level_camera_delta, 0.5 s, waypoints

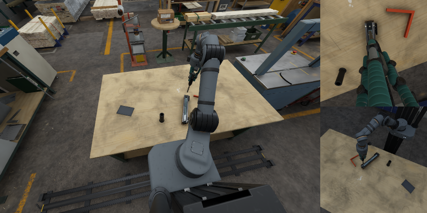R 260 602 687, 1 100 1, 88 -1 48, 31. Base. Camera 886, 0 83 56, 100 0 0

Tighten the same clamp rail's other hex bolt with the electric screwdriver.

R497498499500500499469 B500473499
